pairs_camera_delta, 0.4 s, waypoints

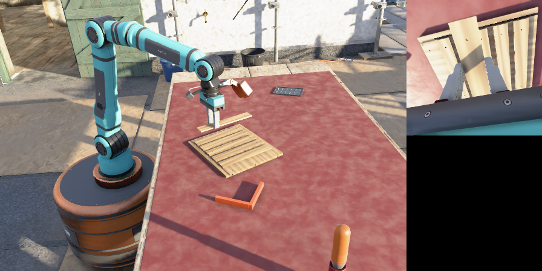R 40 -48 1449, 8 87 49, -48 -39 78, 33. Base. Camera 832, -8 -87 -49

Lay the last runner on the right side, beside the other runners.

position x=+87 y=+110 z=-31 rotation rx=-0.1 ry=+0.0 rz=-0.1 grip=-9 | base forward=+0 left=+0 turn_left=+0.0
